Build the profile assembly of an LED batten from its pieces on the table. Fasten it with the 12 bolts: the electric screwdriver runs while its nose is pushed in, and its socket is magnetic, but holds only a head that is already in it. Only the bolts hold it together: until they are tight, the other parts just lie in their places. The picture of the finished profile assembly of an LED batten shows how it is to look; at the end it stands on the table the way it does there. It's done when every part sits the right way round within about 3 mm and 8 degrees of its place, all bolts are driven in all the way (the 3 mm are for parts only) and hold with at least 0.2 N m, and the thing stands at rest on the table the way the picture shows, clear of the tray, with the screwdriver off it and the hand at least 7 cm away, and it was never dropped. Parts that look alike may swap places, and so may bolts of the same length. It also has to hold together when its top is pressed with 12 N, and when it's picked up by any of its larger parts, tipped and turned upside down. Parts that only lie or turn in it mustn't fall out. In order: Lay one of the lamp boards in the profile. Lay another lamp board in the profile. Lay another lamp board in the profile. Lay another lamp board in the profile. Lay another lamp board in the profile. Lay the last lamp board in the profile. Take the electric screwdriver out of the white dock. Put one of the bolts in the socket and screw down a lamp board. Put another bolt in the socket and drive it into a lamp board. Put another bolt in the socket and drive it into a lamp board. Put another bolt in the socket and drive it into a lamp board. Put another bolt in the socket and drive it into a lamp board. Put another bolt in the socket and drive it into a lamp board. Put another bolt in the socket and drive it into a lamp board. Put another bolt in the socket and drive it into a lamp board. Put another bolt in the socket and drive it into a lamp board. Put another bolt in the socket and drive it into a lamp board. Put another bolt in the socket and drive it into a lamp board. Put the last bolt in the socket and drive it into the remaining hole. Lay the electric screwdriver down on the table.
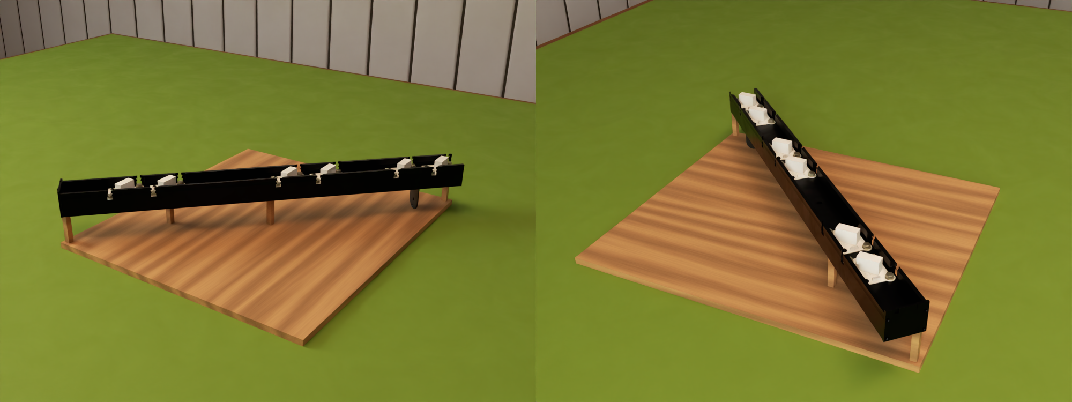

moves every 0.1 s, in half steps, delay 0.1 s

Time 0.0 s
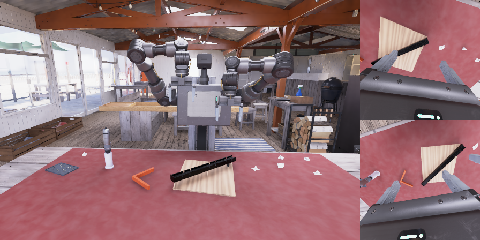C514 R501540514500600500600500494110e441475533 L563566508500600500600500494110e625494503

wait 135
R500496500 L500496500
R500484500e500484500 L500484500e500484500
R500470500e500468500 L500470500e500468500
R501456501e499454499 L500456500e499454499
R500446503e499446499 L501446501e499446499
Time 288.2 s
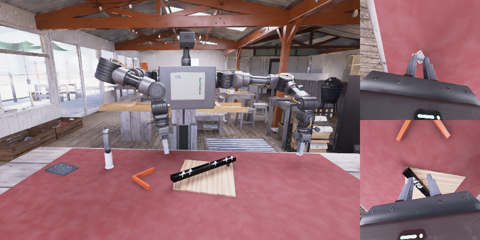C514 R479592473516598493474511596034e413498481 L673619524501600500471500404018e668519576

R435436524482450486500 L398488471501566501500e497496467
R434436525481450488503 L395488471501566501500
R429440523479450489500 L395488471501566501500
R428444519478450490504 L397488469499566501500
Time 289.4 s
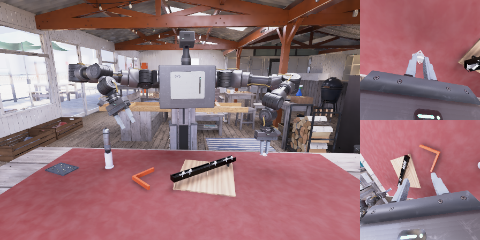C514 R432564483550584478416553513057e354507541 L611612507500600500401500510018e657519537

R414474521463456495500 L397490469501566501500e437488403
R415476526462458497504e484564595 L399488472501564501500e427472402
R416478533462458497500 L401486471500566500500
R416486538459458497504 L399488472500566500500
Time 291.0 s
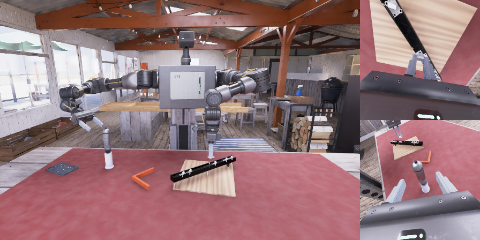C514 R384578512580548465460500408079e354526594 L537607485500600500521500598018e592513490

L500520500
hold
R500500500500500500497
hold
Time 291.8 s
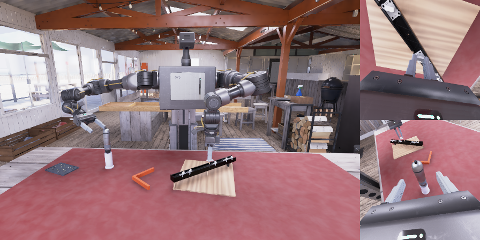C514 R387579511580548465460500408081e354528595 L537610485500600500521500598018e592515490

hold
hold
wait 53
L500502500
L500504500501500499500
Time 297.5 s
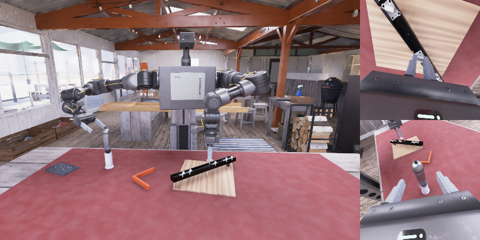C514 R386579511580548465460500408081e354528595 L537610485500600500521500598018e592515490

L499508499
L499510499
L500510500
L501510501
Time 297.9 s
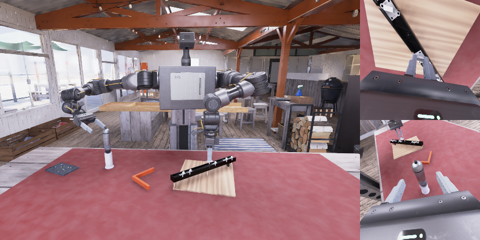C514 R386579511580548465460500408081e354528595 L537612485500600501521499598018e591517490

L501510501
L500510500
L500510500
L500510500
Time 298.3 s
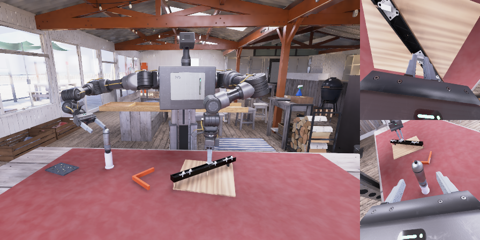C514 R386579511580548465460500408081e354528595 L536614485500600500521499598018e590518490

L500508500
L500506500
L500506500
L500508500
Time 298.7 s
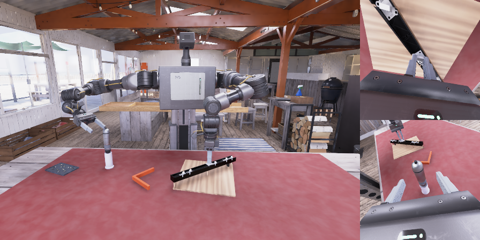C514 R386579511580548465460500408081e354528595 L536615485500600500521499598018e590519490

L500508500
L501508501
L501506501
L500504500
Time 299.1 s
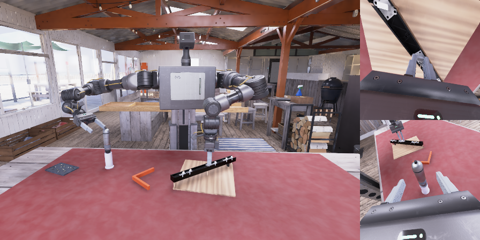C514 R386579511580548465460500408081e354528595 L537617485500600501521499598018e590520490

hold
hold
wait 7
L500502500
L501504501
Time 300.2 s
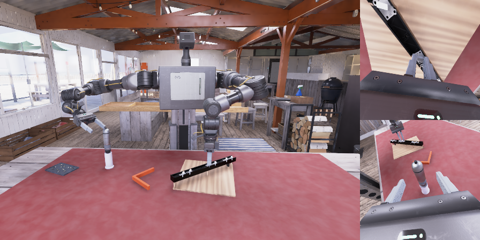C514 R386579511580548465460500408081e354528595 L536617485500600500521500598018e590521490

L501504501e496496498
L500504500
L500502500
R500500500 L500500500
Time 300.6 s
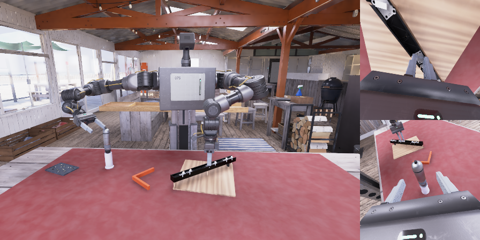C514 R386578511580548465460500408081e354529595 L536618485500600500521500598018e590520490

hold
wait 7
L500500500500500500514
L500500500500500500506
hold
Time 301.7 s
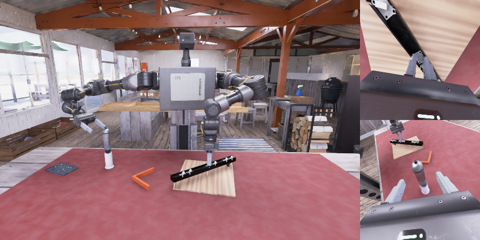C514 R386579511580548465460500408081e354529595 L536618485500600501521499598025e590520490

hold
L500500500500500500497
L501500501
hold
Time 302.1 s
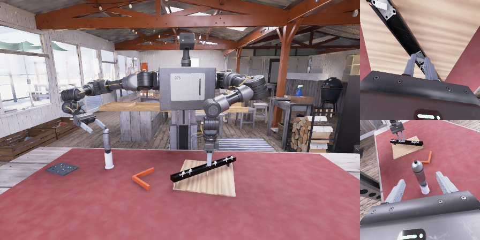C514 R386579511580548465460500408081e354529595 L536618485500600500521499598026e589520490

L501500501500500500497
L500500500500500500497
hold
hold
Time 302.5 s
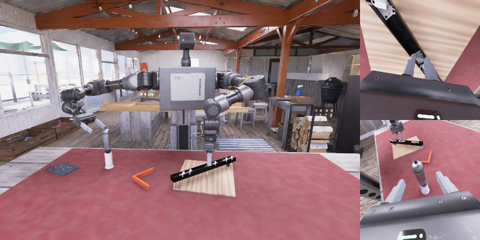C514 R386579511580548465460500408081e354529595 L536618485500600501521499598026e590520490

L500500500500500500497
hold
hold
L500500500500500500509
hold
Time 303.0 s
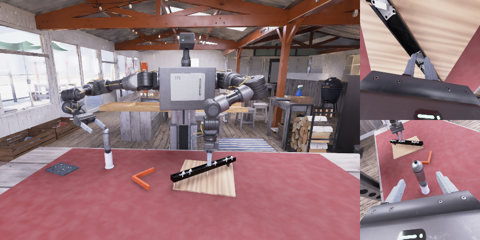C514 R386579511580548465460500408081e354529595 L536618485500600501521499598023e589520490

hold
hold
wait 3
L500500500500500500503
L500500500500500500503
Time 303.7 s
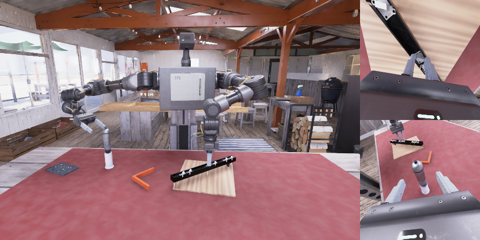C514 R386579511580548465460500408081e354529595 L536618485500600501521499598025e589520490

L500500500499500501497
L501500499500500500497
hold
hold
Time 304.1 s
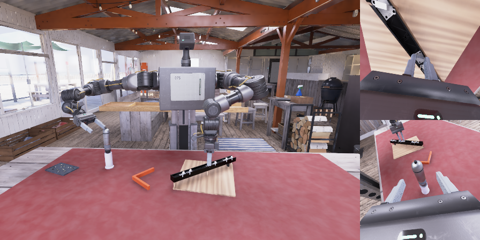C514 R386579511580548465460500408081e354529595 L536618485500600500521499598025e590520490

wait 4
L501500501500500500503
hold
L500500500
L500500500500500500497
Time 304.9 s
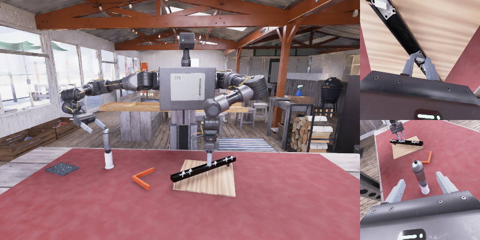C514 R386579511580548465460500408081e354529595 L537618485500600500521499598028e590520490

hold
hold
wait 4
L500500500500500500503
hold
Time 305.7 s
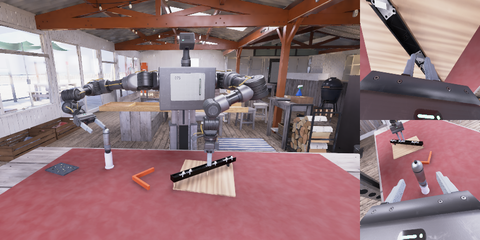C514 R386579511580548465460500408081e354529595 L537618485500600500521499598025e590520490

L500500500500500500497
hold
hold
hold
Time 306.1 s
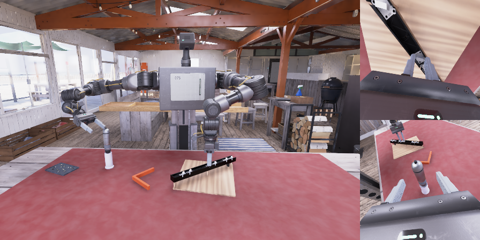C514 R386579511580548465460500408081e354529595 L536618485501600500521499598025e589520490

hold
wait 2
L500500500500500500503
hold
hold
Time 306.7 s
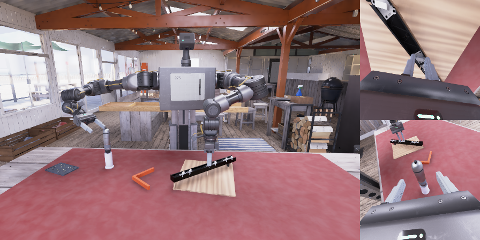C514 R386579511580548465460500408081e354529595 L536618485501600500521499598028e589520490

L500500500499500501497
hold
L501500501500500500500
hold
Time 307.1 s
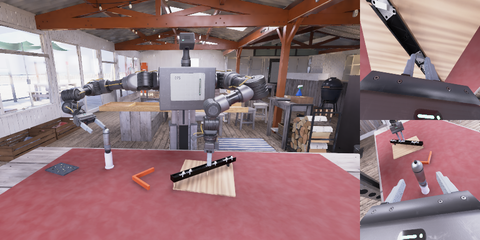C514 R386579511580548465460500408081e354529595 L537618485500600500521500598025e590520490

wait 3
L500500500500500500503
L500500500500500500503
L500500500500500500503
L500500497500500500497
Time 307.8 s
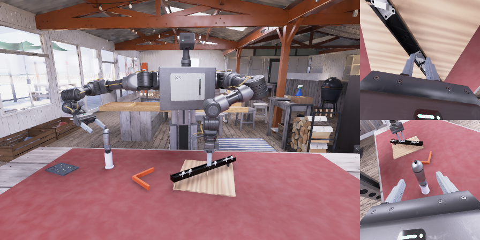C514 R386579511580548465460500408081e354529595 L536618485500600500521500598028e590520490

hold
L500500500
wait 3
L501500501500500500503
hold
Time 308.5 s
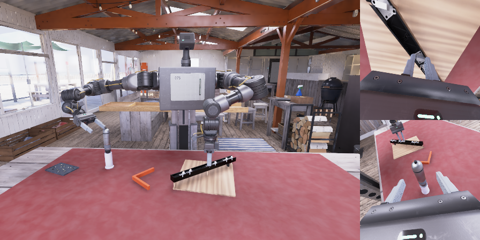C514 R386579511580548465460500408081e354529595 L536618485500600500521500598025e589520490

hold
L501500499500500500497
hold
L500500500
